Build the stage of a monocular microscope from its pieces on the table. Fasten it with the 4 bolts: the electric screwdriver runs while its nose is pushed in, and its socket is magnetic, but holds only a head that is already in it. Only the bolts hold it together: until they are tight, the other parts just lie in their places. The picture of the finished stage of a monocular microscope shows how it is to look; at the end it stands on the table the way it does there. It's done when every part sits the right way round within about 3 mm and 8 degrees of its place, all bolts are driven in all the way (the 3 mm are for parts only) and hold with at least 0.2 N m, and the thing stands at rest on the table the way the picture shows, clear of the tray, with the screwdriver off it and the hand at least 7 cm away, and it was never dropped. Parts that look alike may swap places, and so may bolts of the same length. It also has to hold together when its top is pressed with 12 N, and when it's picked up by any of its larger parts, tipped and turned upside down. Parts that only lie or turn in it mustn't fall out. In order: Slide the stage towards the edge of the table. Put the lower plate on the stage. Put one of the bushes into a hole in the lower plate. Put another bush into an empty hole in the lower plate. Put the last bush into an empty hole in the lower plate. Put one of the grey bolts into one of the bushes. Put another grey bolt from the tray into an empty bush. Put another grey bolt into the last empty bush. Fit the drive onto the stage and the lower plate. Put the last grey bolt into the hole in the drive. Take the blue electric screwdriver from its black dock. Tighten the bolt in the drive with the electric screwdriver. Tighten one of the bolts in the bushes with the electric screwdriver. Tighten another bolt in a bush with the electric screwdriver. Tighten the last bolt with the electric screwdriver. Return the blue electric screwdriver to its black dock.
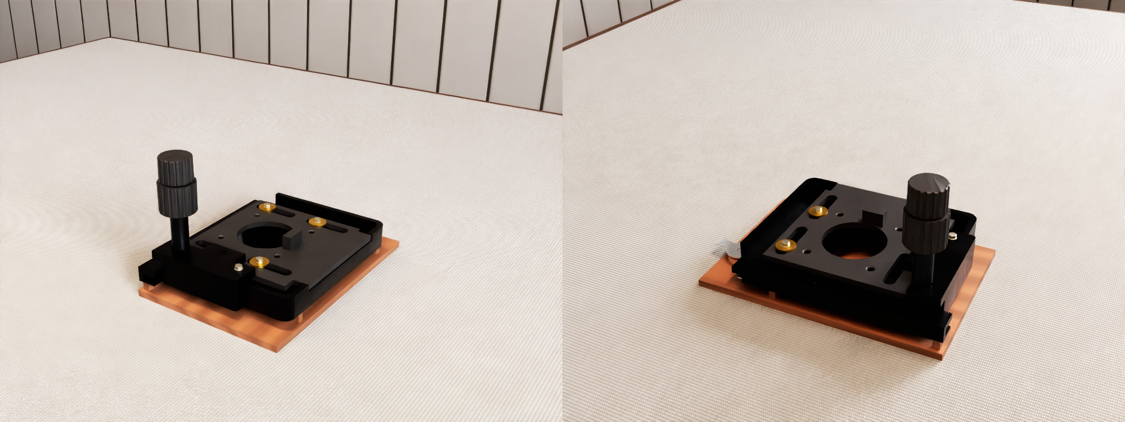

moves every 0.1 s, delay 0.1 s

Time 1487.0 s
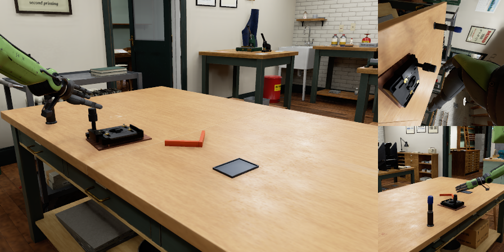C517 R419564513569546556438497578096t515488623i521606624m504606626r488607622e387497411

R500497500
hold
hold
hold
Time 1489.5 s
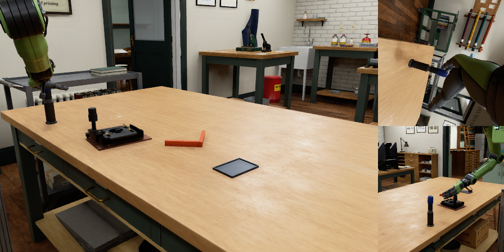C517 R364559560522542588403498525096t515488623i521606624m504606626r488607622e402499455

R506503496499499501500 B500500536
R507504496499499501500 B500500525
R508505496498500501500 B500500512
R508506496498500501500
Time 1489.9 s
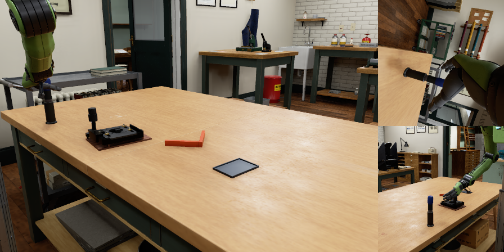C517 R359561561513544589401497516096t515488623i521606624m504606626r488607622e405497461

R508506496
R506504498499500500500
R503502499499500500500
hold
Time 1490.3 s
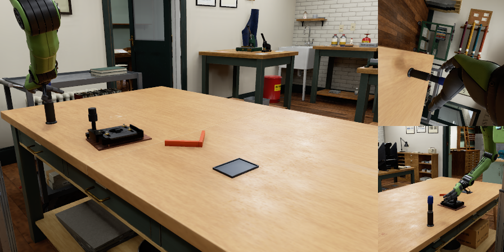C517 R362563559513546588401496516096t515488623i521606624m504606626r488607622e407496462

hold
hold
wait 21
R499501501
R495503508503501498500
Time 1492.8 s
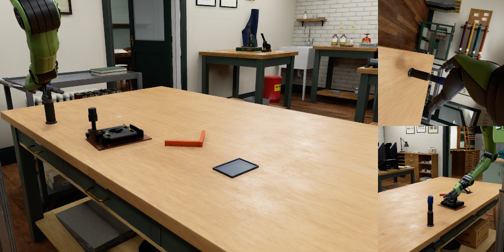C517 R362563560513546588401497516096t515488623i521606624m504606626r488607622e406497462

R489504516506501497500
R478502526511502496500
R470502532514502495500
R467503533515502493500
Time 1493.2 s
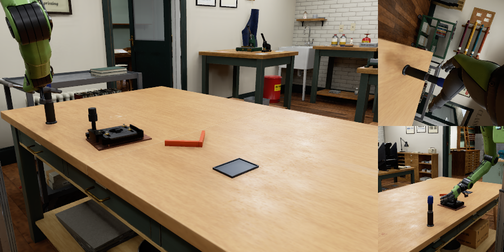C517 R353564570517532593402499518096t515488623i521606624m504606626r488607622e394505466

R472504531514501493500
R487504528510500493500
R502504525506499493500
R509503519504499495500
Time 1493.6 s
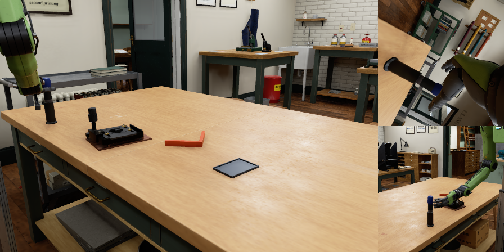C517 R347565582520514597402507519096t515488623i521606624m504606626r488607622e384512476

R507502512
R503501505500500499500
hold
hold
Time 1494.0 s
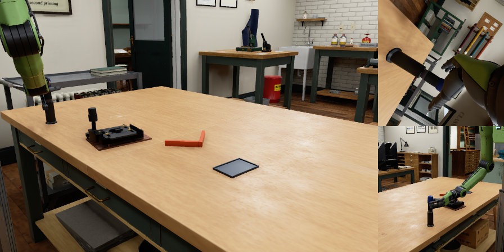C517 R348566585520513597402509518096t515488623i521606624m504606626r488607622e385512479

hold
hold
hold
hold
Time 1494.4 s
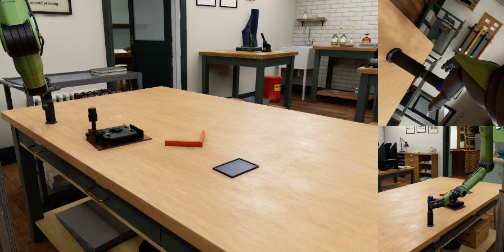C517 R349566585520513597402509518096t515488623i521606624m504606626r488607622e385512479

hold
hold
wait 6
R500500503
R501500507
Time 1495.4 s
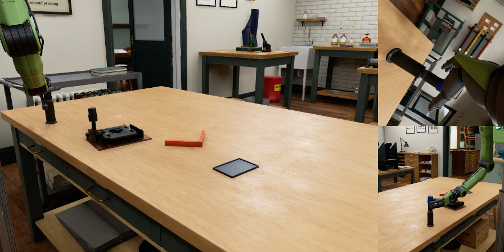C517 R348566585520513597402509519096t515488623i521606624m504606626r488607622e385512479

R503500513
R504500519
R505500523500501500500
R506500524
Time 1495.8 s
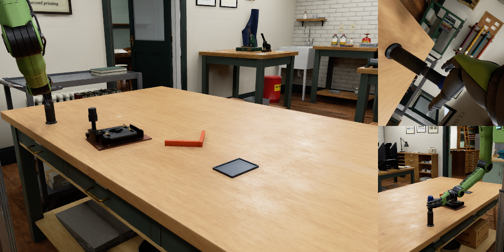C517 R350566591520512597402509519096t515488623i521606624m504606626r488607622e385513485

R505501520500501500500
R504501516
R502500512
R501500508
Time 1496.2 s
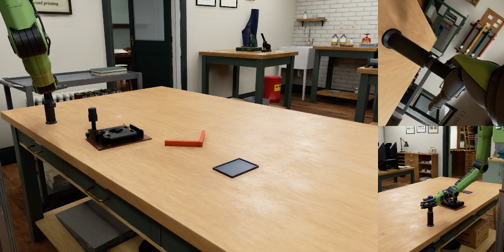C517 R352566600521512597402509520096t515488623i521606624m504606626r488607622e384514492

R501500504500500500500
hold
hold
hold
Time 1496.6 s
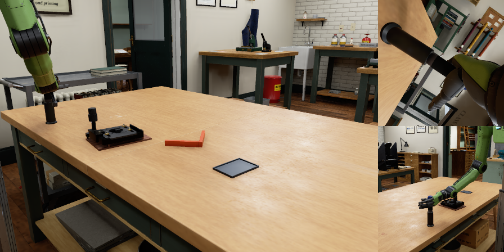C517 R352566601522512597403509521096t515488623i521606624m504606626r488607622e384514493

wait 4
Ri500499500
Rt503507502i500483503m500494500r500499500
Rt509527504i500450494m501469496r500481501
Rt515551497i499436466m501438468r501442484
Rt514564483i499456441m501443446r502432453
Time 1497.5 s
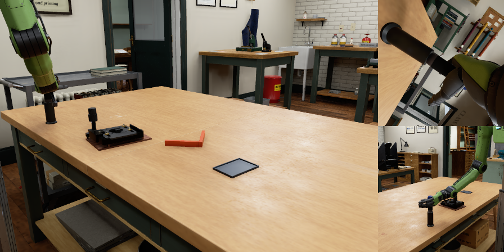C517 R352566601522512597403509521035t524513627i521556617m505571619r488582622e384514493

Rt510551476i499486448m501469446r503455439
Rt504527483i500503472m500493472r502486457
Rt503512489i500504487m500500488
Rt502508493i500505488m500501488r500502487
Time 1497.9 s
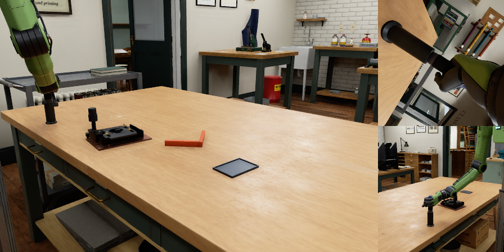C517 R353566602522512597403509521000t534558608i520537576m505538577r490534573e384514493

Rt500508493i500506486m500501487r500503486
Rt499506495i500507486m500502485r500504485
R499500498i500508485m500503484r500506485
Rt499505497i500509484m500504483r499506483
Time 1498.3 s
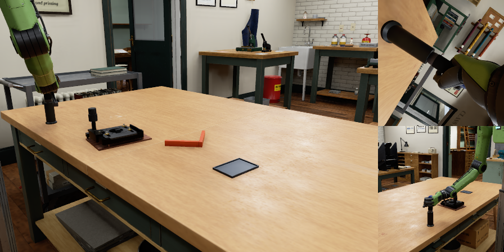C517 R352566602522512597403509521000t535562602i520536575m505537576r491533572e384514493

Rt498505497m501504482r499507482
Rt498506496m501505482r499508482
Ri500509484m501506481r500508481
Rt498507496
